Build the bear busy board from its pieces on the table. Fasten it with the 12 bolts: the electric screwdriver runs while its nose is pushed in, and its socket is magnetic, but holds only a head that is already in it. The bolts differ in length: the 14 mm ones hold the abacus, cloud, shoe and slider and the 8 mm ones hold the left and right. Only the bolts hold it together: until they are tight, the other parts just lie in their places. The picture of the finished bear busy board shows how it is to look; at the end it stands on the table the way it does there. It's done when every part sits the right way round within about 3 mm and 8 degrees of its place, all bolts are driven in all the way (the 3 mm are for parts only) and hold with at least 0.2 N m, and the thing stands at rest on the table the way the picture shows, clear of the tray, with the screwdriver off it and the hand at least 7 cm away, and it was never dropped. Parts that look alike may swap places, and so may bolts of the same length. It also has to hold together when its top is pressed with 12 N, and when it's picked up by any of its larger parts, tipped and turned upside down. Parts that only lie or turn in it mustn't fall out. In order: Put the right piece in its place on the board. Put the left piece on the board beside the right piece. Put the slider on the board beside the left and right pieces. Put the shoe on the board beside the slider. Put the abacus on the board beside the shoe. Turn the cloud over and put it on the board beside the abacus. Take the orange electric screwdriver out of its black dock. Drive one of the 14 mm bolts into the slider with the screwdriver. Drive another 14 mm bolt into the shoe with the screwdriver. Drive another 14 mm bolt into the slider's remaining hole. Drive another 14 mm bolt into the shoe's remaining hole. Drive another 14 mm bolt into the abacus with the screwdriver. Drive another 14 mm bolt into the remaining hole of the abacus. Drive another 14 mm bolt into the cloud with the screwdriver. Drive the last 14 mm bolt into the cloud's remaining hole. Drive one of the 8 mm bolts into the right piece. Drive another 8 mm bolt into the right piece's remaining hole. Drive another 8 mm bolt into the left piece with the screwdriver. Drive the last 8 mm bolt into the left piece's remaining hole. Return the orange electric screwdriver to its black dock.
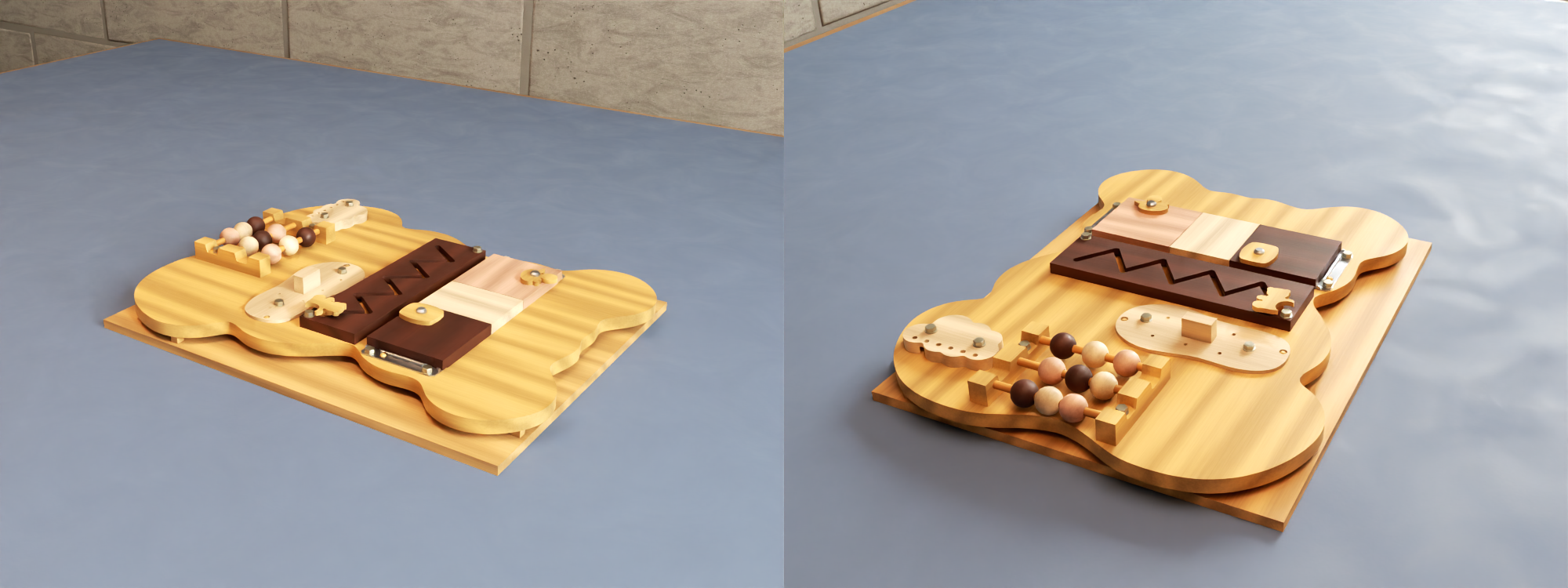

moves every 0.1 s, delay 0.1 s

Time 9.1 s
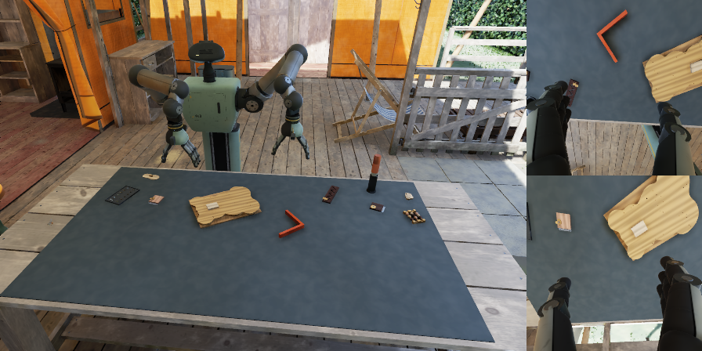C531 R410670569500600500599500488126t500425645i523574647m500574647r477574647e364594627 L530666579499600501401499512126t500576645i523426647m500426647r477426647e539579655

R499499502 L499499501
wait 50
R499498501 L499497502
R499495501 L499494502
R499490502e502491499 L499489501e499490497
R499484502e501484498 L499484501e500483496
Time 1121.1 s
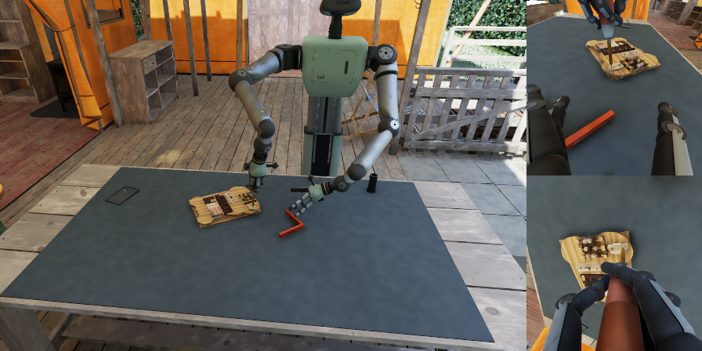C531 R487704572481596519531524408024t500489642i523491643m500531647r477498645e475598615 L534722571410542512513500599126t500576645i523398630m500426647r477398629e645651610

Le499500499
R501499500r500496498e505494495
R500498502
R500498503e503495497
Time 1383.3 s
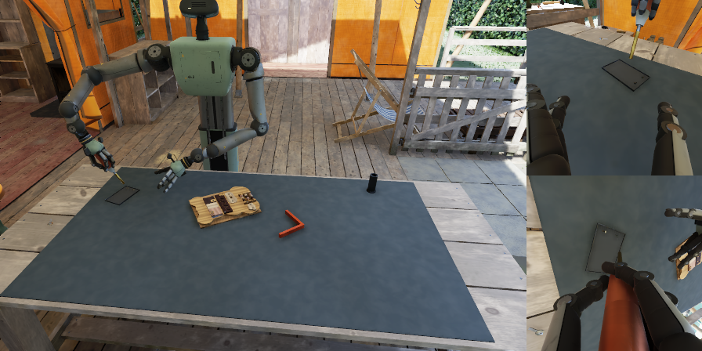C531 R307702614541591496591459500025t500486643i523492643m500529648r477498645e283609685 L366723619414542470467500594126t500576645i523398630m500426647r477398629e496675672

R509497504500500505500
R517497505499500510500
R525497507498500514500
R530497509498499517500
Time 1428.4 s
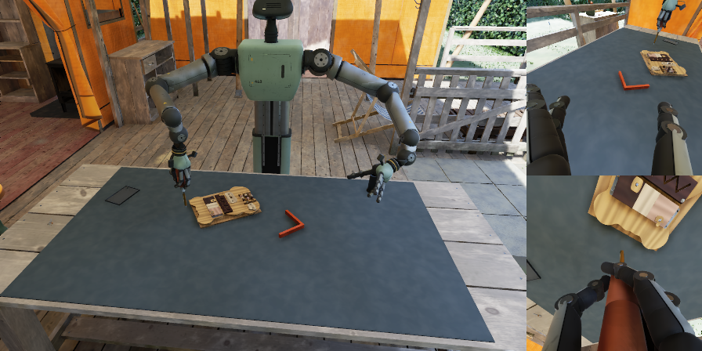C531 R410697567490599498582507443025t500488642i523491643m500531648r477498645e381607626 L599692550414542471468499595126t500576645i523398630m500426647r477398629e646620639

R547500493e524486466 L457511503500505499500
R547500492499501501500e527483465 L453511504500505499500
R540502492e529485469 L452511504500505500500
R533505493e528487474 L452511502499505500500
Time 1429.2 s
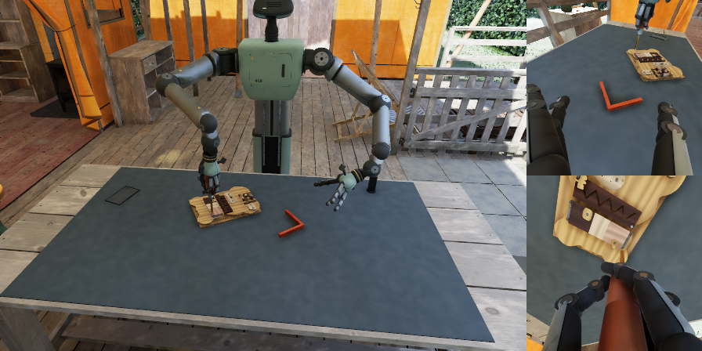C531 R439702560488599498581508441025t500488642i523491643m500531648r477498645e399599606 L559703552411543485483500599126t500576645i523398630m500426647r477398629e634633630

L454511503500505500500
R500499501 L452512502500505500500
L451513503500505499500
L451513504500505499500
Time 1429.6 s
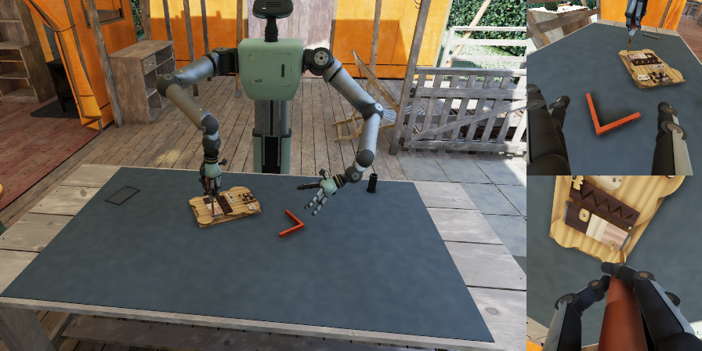C531 R440703560488599497581508441025t500488642i523491643m500531648r477498645e399599606 L538709553410542492491499600126t500576645i523398630m500426647r477398629e624641623

L453514504500505500500e473517483
L453513504499504500500
L455512504499504500500
L455511504500505500500
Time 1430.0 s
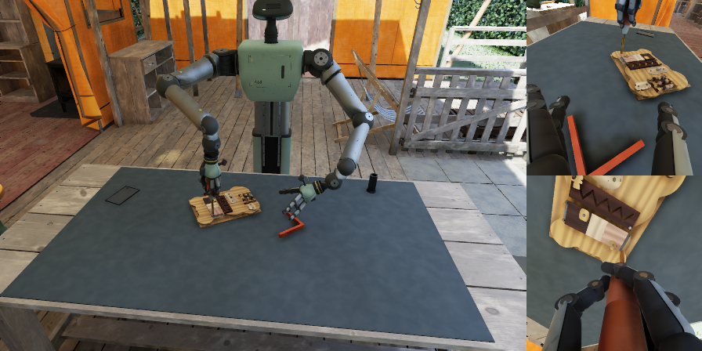C531 R439703560488599497581508442025t500488642i523491643m500531648r477498645e399600606 L517715555409542498498500600126t500576645i523398630m500426647r477398629e611648616

L456512504500505500500
L457511502500504500500
L461510503500504500500
L467508503499503500500
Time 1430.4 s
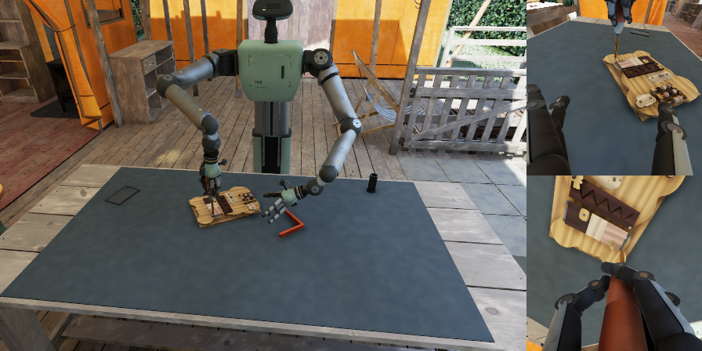C531 R439703560488599497581508441025t500488642i523491643m500531648r477498645e399600606 L497721556409542505506499600126t500576645i523398630m500426647r477398629e595651609

L476506503499502500500
L485502502
L494499501500501499500
L499499501
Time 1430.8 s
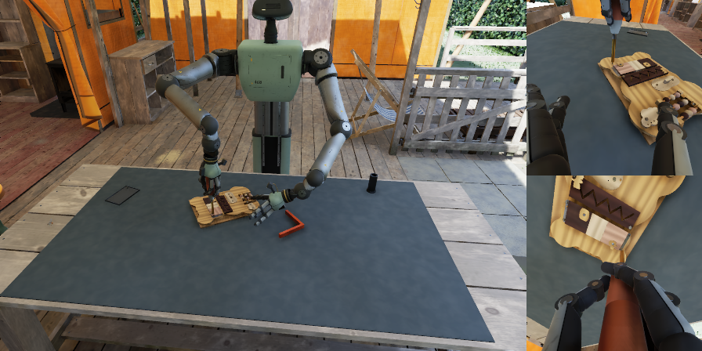C531 R439703560488599497581508441025t500488642i523491643m500531648r477498645e399600606 L488723557409542508509500600126t500576645i523398630m500426647r477398629e588652607

L501499501500500500500
hold
hold
hold
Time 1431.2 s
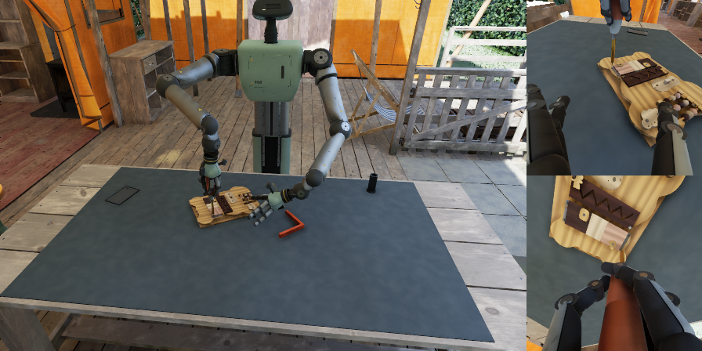C531 R439703560488599497581508441025t500488642i523491643m500531648r477498645e399600606 L488723557410542508509500600126t500576645i523398630m500426647r477398629e588652607

Rm500467489
hold
hold
hold
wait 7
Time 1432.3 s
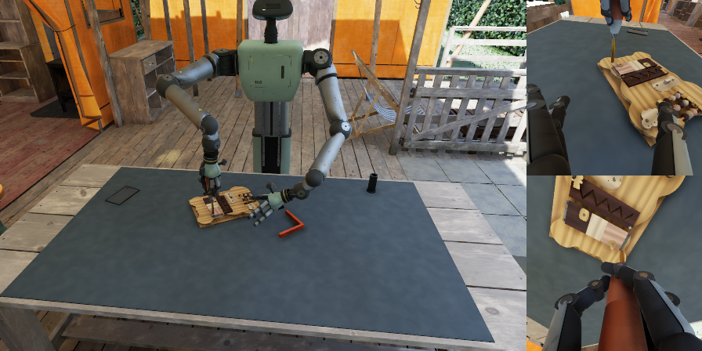C531 R439703560488599497581508441025t500488642i523491643m500531648r477498645e399600606 L488723557410542508509500600126t500576645i523398630m500426647r477398629e588652607

hold
hold
hold
hold
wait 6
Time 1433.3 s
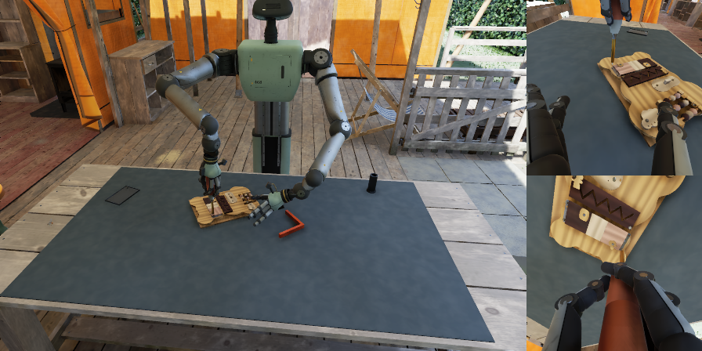C531 R439703560488599497581508441025t500488642i523491643m500531648r477498645e399600606 L488723557410542508509500600126t500576645i523398630m500426647r477398629e588652607

hold
hold
hold
Rr500494497
hold
hold
hold
Rr500495498
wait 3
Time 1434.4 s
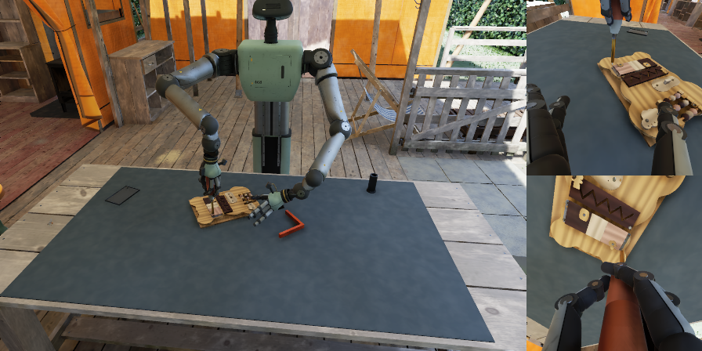C531 R439703560488599497581508441025t500488642i523491643m500531648r477498645e399600606 L488723557410542508509500600126t500576645i523398630m500426647r477398629e588652607

hold
hold
Rr500494497
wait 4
R503500499502500503500r500495498e515495489
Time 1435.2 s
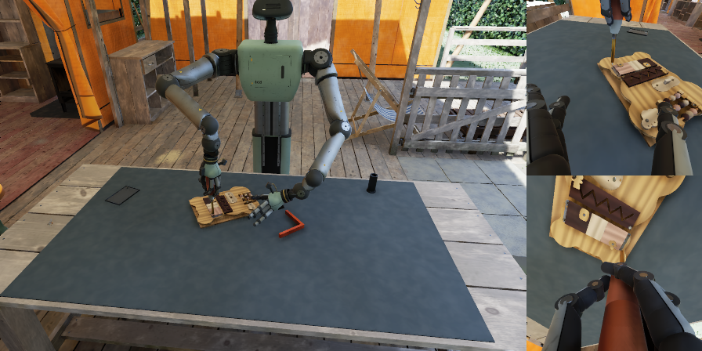C531 R439703560488599497581508441025t500488642i523491643m500531648r477498645e399600606 L488723557410542508509500600126t500576645i523398630m500426647r477398629e588652607

R506503496505500506500e530492479
R510504494506500507500e538495477 Le498497497
R510504494505500508500t500522487
R507502497503500505500r500494497e528498486
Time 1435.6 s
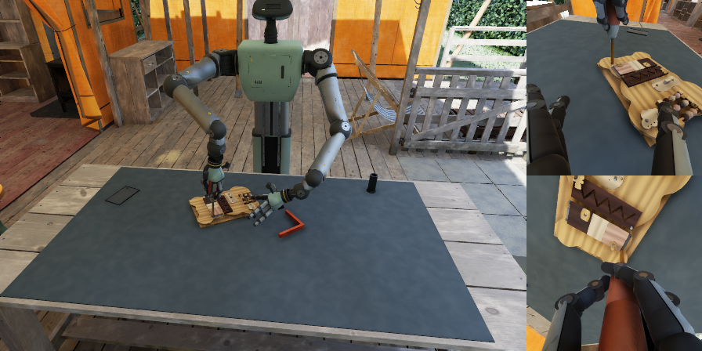C531 R442705558478597505579521442025t500488642i523491643m500531648r477498645e413598598 L488723557410542508509500600126t500576645i523398630m500426647r477398629e588651606

R503502501
R500500501
R499501503499500500500
R500500501r500495498
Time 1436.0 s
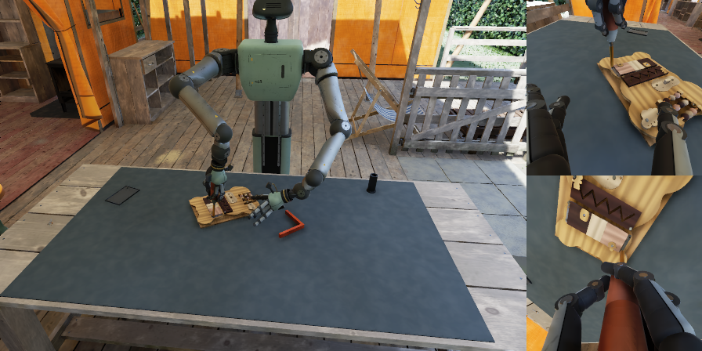C531 R443707558477597506579522443025t500488642i523491643m500531648r477498645e415598596 L488723557410542508509500600126t500576645i523398630m500426647r477398629e588651607

R502498500
hold
R501497500
hold
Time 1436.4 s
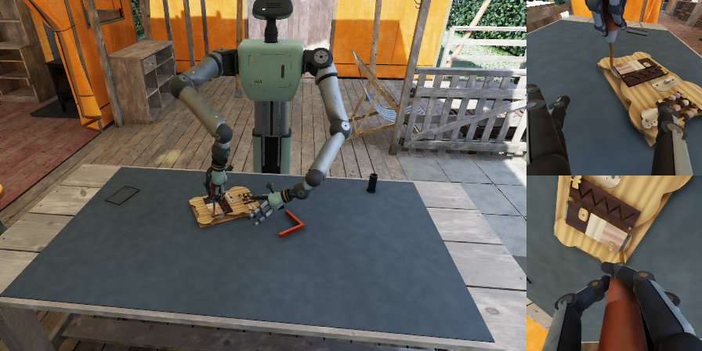C531 R443707557477597506579522443025t500488642i523491643m500531648r477498645e416598596 L488723557410542508509500600126t500576645i523398630m500426647r477398629e588651607

R500498501r500494497
R498499503499500498500
R495499505497500495500m500467488
R491499508495500493500
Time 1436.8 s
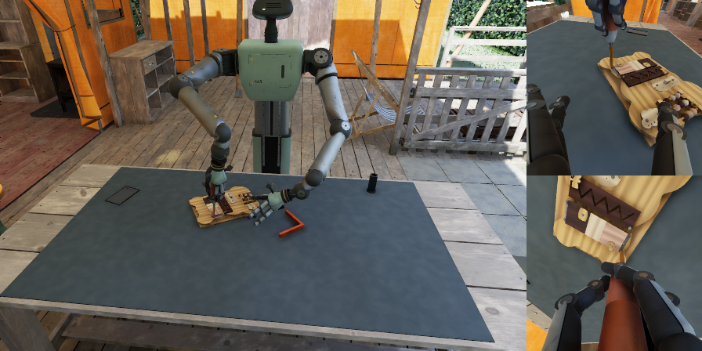C531 R442707558480598504579519442025t500488642i523491643m500531648r477498645e412597598 L488723557410542508509500600126t500576645i523398630m500426647r477398629e588651607

R489499509494500492500r500495498
R492498507496500494500
R497498504
hold
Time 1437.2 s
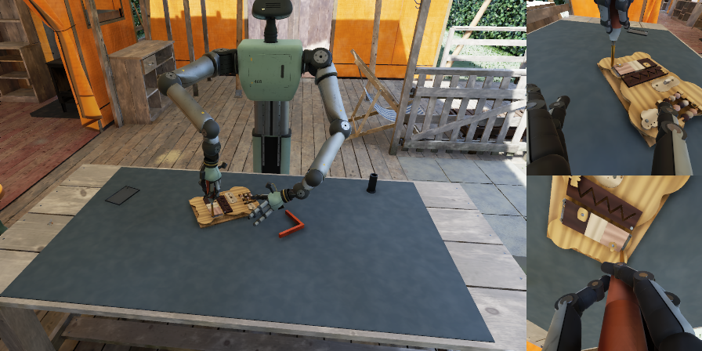C531 R439707560488599498581509441025t500488642i523491643m500531648r477498645e402597604 L487723557410542508509500600126t500576645i523398630m500426647r477398629e588651607

hold
hold
hold
hold
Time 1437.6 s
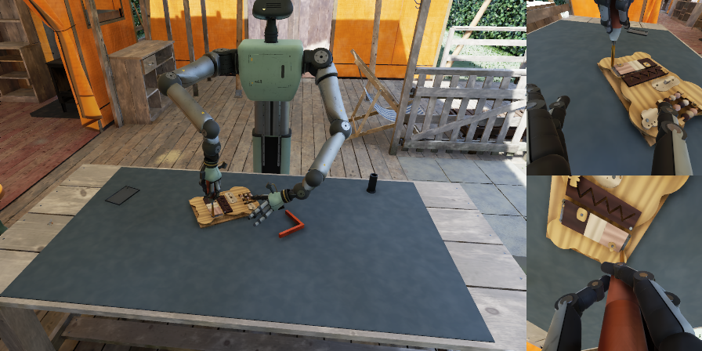C531 R439707560488599499581509441025t500488642i523491643m500531648r477498645e402597604 L488723557410542508509500600126t500576645i523398630m500426647r477398629e588651606

hold
hold
Rr500494497
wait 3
R500498501499500500500r500495498
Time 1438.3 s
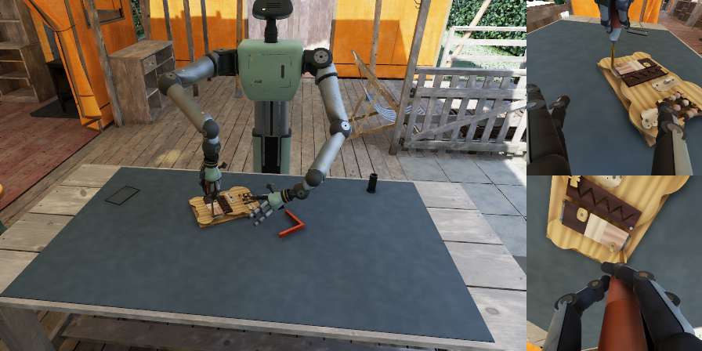C531 R439707560488599499581509441025t500488642i523491643m500531648r477498645e402597604 L488723557410542508509500600126t500576645i523398630m500426647r477398629e588651606

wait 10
Rr500494497
hold
hold
hold
Rr500495498
hold
hold
hold
hold
hold
hold
Rt500522488
hold
hold
hold
hold
hold
hold
hold
hold
hold
Rr500494497
hold
R501500502
hold
R500500502r500495498
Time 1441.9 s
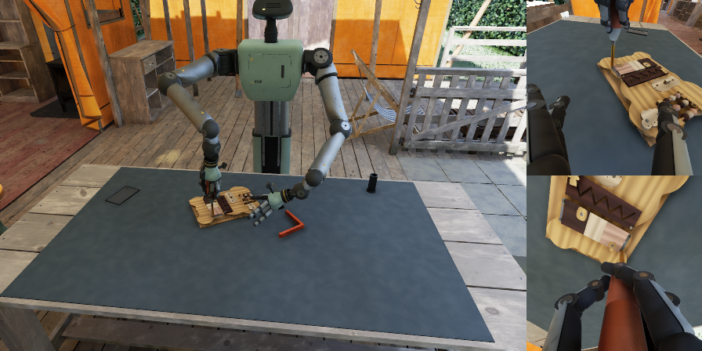C531 R439707560488599498581508441025t500488642i523491643m500531648r477498645e402597604 L488723557410542508509500600126t500576645i523398630m500426647r477398629e588651606

hold
hold
hold
hold
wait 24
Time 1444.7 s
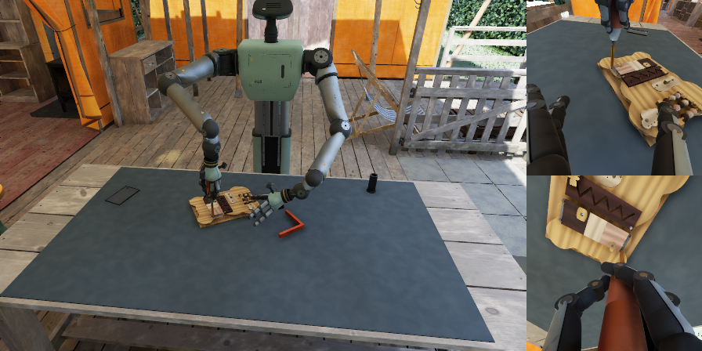C531 R439707560488599498581508441025t500488642i523491643m500531648r477498645e401597604 L488723557410542508509500600126t500576645i523398630m500426647r477398629e588651606

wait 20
R501499501
R501497501
R501495501
R501494500
hold
hold
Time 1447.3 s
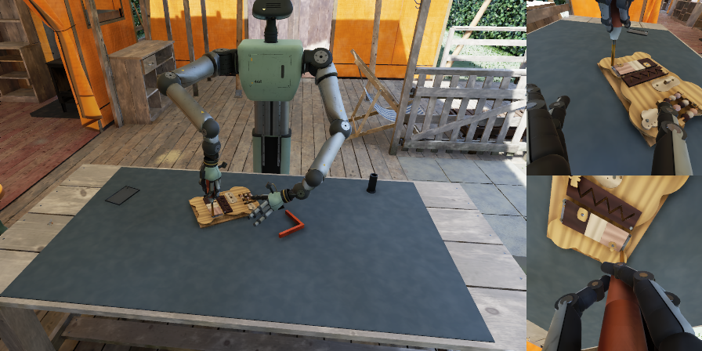C531 R439706560488599498581509441025t500488642i523491643m500531648r477498645e401597604 L488723557410542508509500600126t500576645i523398630m500426647r477398629e588651606

hold
hold
hold
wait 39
R502498500501500501500
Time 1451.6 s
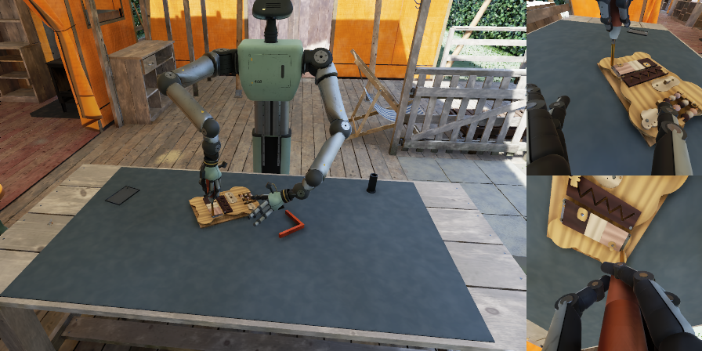C531 R439706560488599498581509441025t500488642i523491643m500531648r477498645e401597604 L488723557410542508509500600126t500576645i523398630m500426647r477398629e588651606

R504498498504500504500
R507498496505500506500
R510499495505500507500
R508499496504500506500
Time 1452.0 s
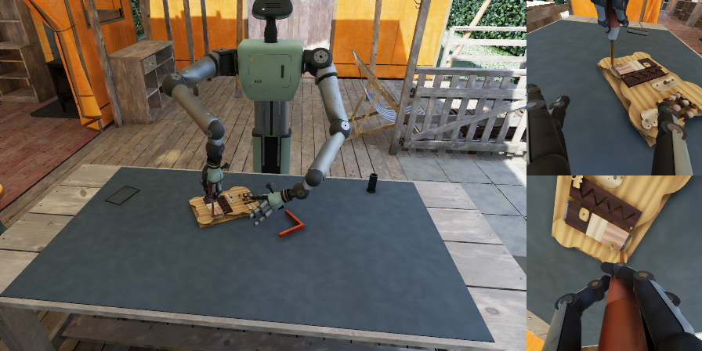C531 R442706558480598505580519442025t500488642i523491643m500531648r477498645e411597598 L488723557410542508509500600126t500576645i523398630m500426647r477398629e588651606

R504500499502500504500
R500501501
R499501502
R500500501
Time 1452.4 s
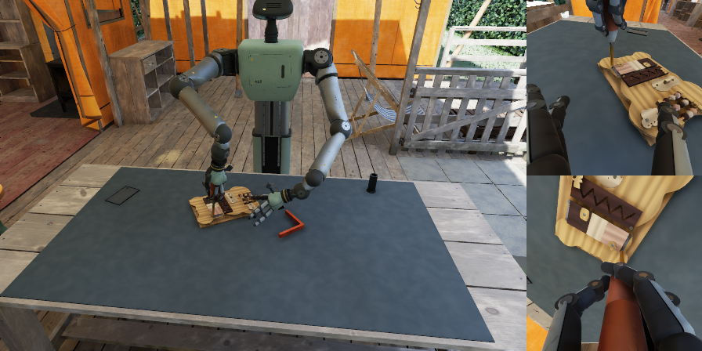C531 R442707557477597507579523443025t500488642i523491643m500531648r477498645e415598596 L488723557410542508509500600126t500576645i523398630m500426647r477398629e588651607

R502499500
R503499500
hold
R501498501
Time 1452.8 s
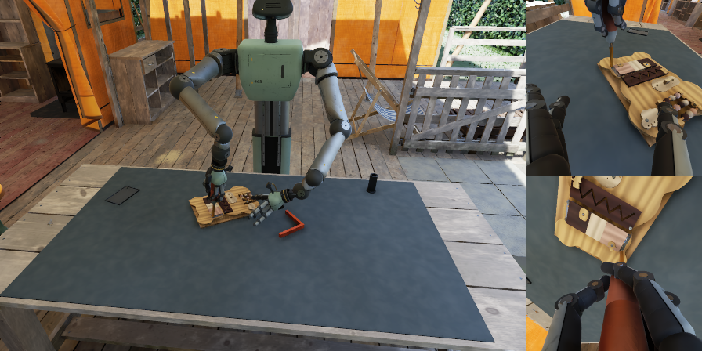C531 R443707557477597507579523443025t500488642i523491643m500531648r477498645e416598596 L488723557410542508509500600126t500576645i523398630m500426647r477398629e588651606

R500498502
R498498503499500498500r500494497
R495498505497500496500
R492498507496500494500
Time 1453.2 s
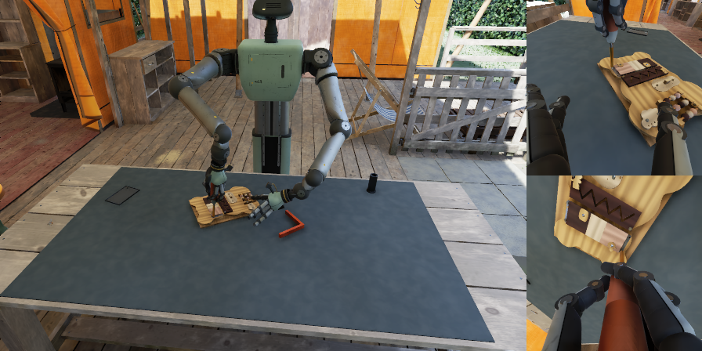C531 R442707558479598505579520442025t500488642i523491643m500531648r477498645e412598598 L488723557410542508509500600126t500576645i523398630m500426647r477398629e588651607

R490499508494500492500
R491499508495500493500r500495498
R496499505497500496500
hold
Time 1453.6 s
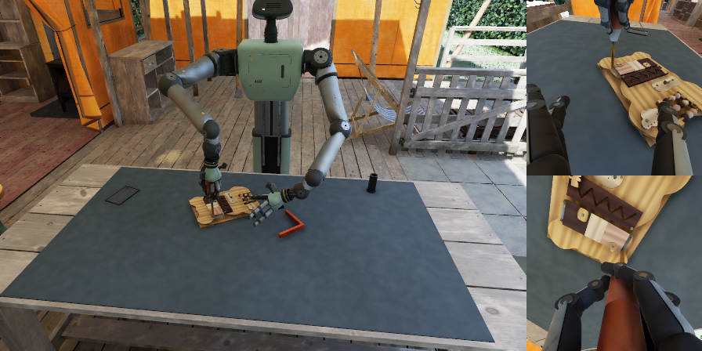C531 R439708560488599498581508442025t500488642i523491643m500531648r477498645e401598604 L487723557410542508509500600126t500576645i523398630m500426647r477398629e588651607

hold
hold
hold
hold
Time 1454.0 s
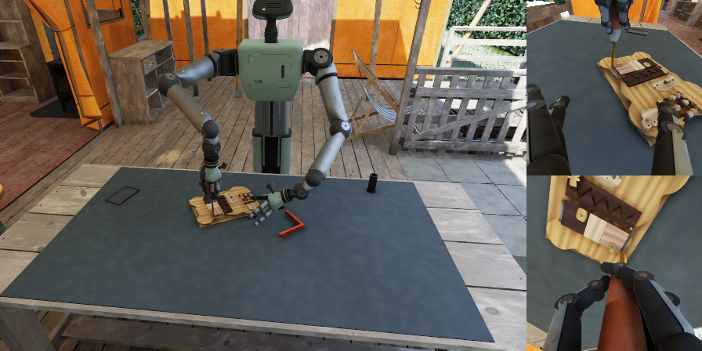C531 R439708560488599498581509441025t500488642i523491643m500531648r477498645e401598604 L488723557410542508509500600126t500576645i523398630m500426647r477398629e588651606

hold
Ri500499500
hold
hold
Ri500498499
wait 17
Ri500498498
hold
Ri500498499
hold
Ri500499500
hold
Ri500498499
hold
hold
hold
hold
hold
hold
hold
hold
hold
hold
R500499501
R500501501
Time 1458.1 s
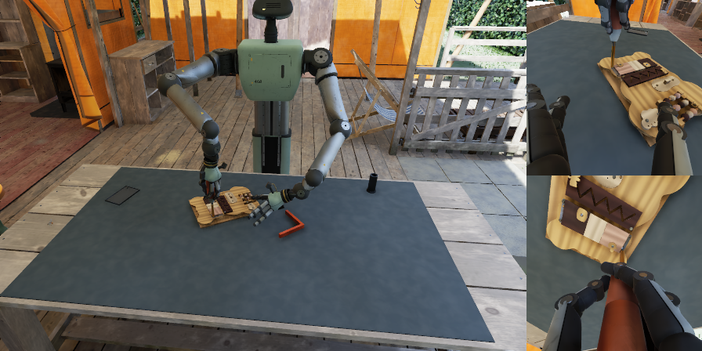C531 R439708560488599498581508441025t500488642i523491643m500531648r477498645e401598604 L488723557410542508509500600126t500576645i523398630m500426647r477398629e588651606

R500503501
R501504501
R501505502
hold
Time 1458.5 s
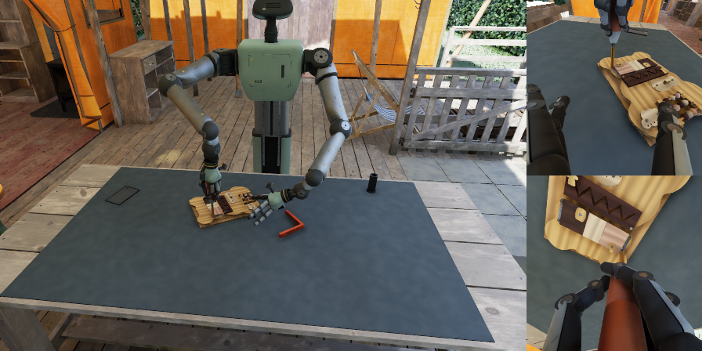C531 R439709560488599498581508441025t500488642i523491643m500530648r477498645e402599604 L488723557410542508509500600126t500576645i523398630m500426647r477398629e588651606

hold
R500503501
hold
R500503502
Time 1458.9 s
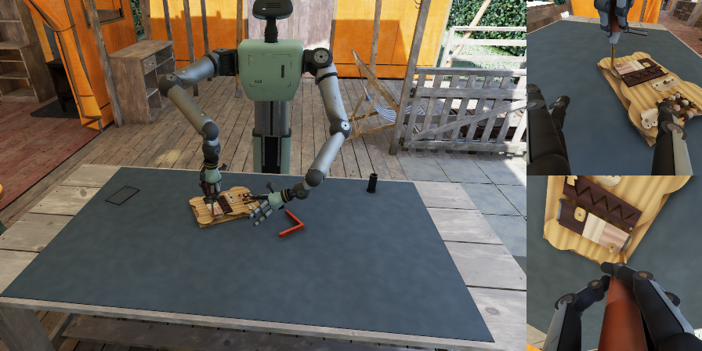C531 R439709560488599498581508441025t500488642i523491643m500530648r477498645e402599604 L488723557410542508509500600126t500576645i523398630m500426647r477398629e588651606

R500504502
hold
hold
hold
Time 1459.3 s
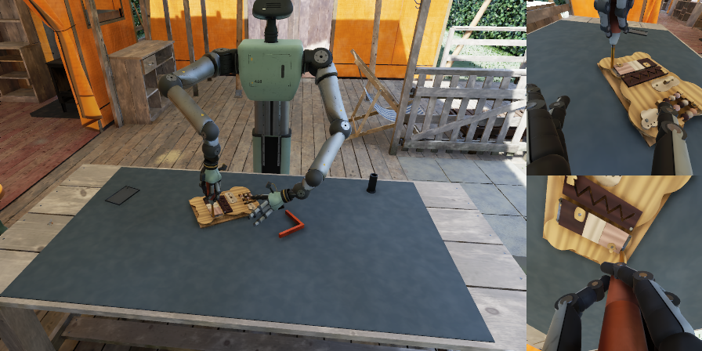C531 R439710560488599498581508441025t500488642i523491643m500530648r477498645e402599604 L488723557410542508509500600126t500576645i523398630m500426647r477398629e588651606

R500504502i500499499
hold
hold
Ri500499500m500467488
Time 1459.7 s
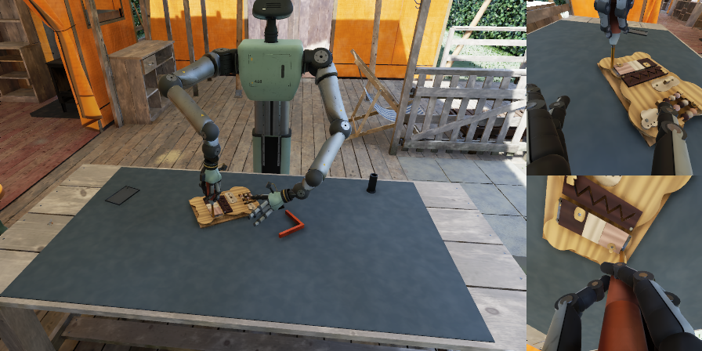C531 R439710560488599498581508441025t500488642i523491642m500530648r477498645e402599604 L488723557410542508509500600126t500576645i523398630m500426647r477398629e588651606

R500504502
hold
hold
R500504502
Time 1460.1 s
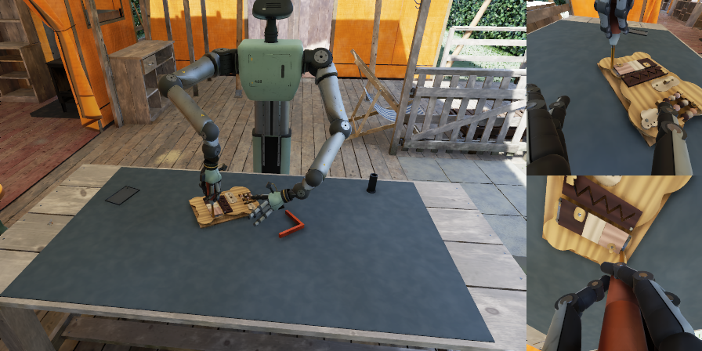C531 R439710560488599498581508441025t500488642i523491643m500530648r477498645e402599604 L488723557410542508509500600126t500576645i523398630m500426647r477398629e588651606

hold
hold
R500504502
hold
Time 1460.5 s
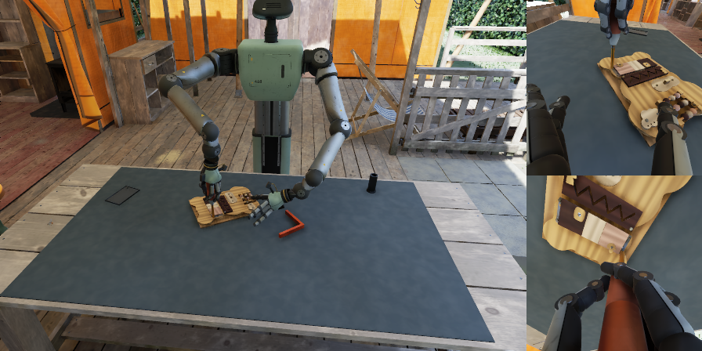C531 R439710560488599498581508441025t500488642i523491643m500530648r477498645e402599604 L488723557410542508509500600126t500576645i523398630m500426647r477398629e588651606

R500504502
hold
R500504502
hold
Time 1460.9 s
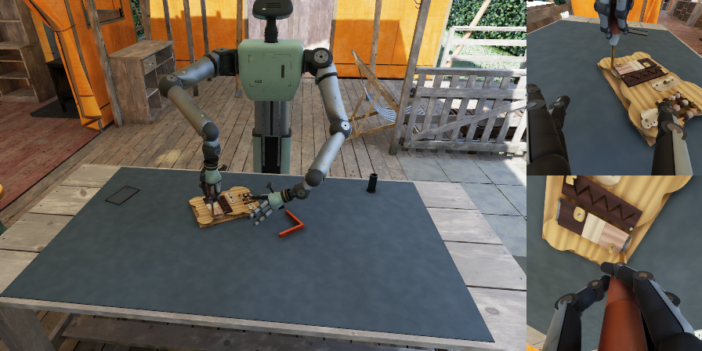C531 R439710560488599498581508441025t500488642i523491643m500530648r477498645e402599604 L488723557410542508509500600126t500576645i523398630m500426647r477398629e588651606

R500504502
hold
hold
R500504502
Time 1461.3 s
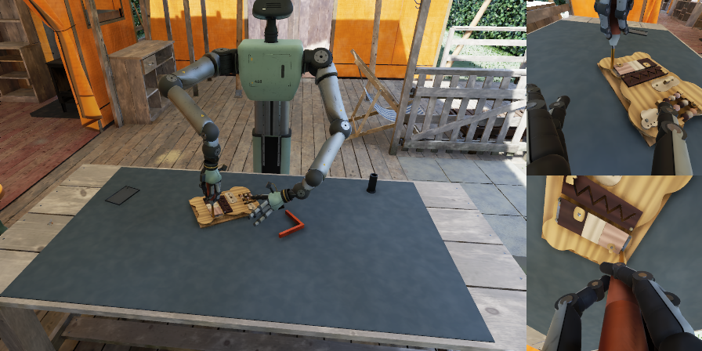C531 R439710560489599498581508442025t500488642i523490643m500531648r477498645e402600604 L488723557410542508509500600126t500576645i523398630m500426647r477398629e588651606

hold
R500505502
hold
R500504502
hold
hold
hold
Rr500496498
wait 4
R500505502
hold
R500504502
hold
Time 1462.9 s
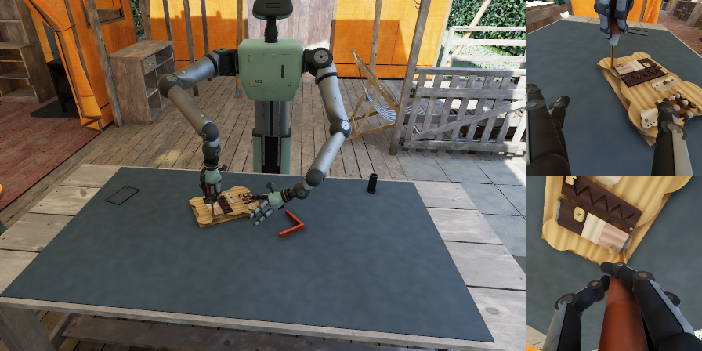C531 R439710560488599498581508441025t500488642i523490643m500531648r477497645e402600604 L488723557410542508509500600126t500576645i523398630m500426647r477398629e588651606

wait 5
Re493584530
hold
R494504504t500524487i500495496m500471492r500491494
R493504504501501499500t500524487
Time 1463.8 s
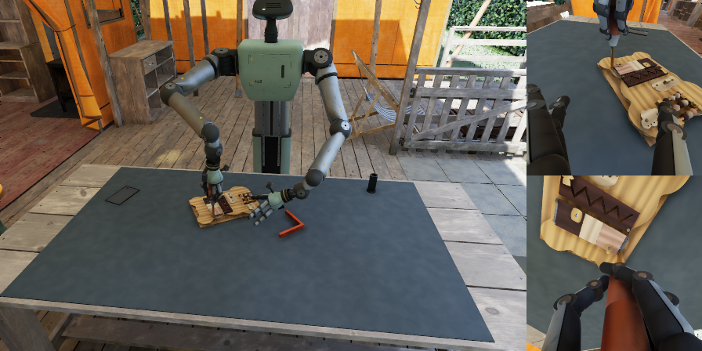C531 R441710559488599498581509442025t500487642i523490642m500529648r477496644e401619610 L488723557410542508509500600126t500576645i523398630m500426647r477398629e588651606

hold
Rm500469491r500493496
Ri500497499
R499504503r500494497
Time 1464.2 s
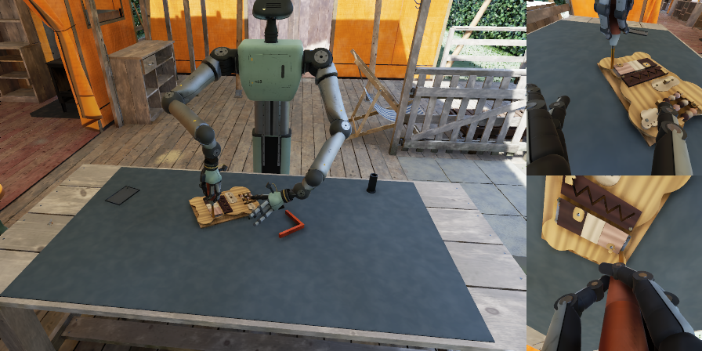C531 R440710560489599498581508441025t500488642i523489641m500530648r477495643e400620612 L488723557410542508509500600126t500576645i523398630m500426647r477398629e588651606

hold
Ri500497498
hold
hold
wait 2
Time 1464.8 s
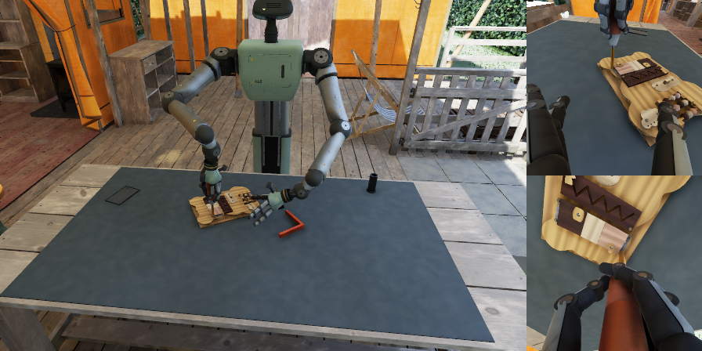C531 R439710560489599498581508441025t500487642i523490642m500530648r477497644e400620612 L488723557410542508509500600126t500576645i523398630m500426647r477398629e588651606

hold
hold
Rr500494497
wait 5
Ri500498499
Rm500469490
Rr500495497
hold
hold
hold
Rr500495498
hold
hold
hold
Rr500494497
Rt500521489i500499500m500471491r500495498
Rt500516493i500502502m500474493r500499500
Rt500510496i500505503m500478494r500502501
R499504503501500500500t500506498i500507503m500480495r500503502
R499504503501500499500t500504499i500507503m500481496r500504502e501498498
R499504502501500498500t500502499i500507503m500482496r500504502
R499504503501500498500t500501500i500507504m500483497r500504502e499496498
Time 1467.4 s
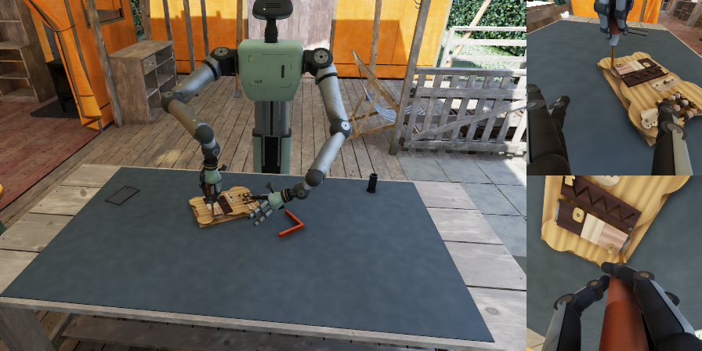C531 R439710560491600498581507441026t500486643i523492643m500530648r477498645e399619612 L488723557410542508509500600126t500576645i523398630m500426647r477398629e588651606

R499504503502500497500t500501500i500508504m500484497r500505502
R499504503502500496500t500501500e499496499
R500504503502500496500t500501500m500486497
R500504504502500496500t500501500i500505502m500487498e499496499
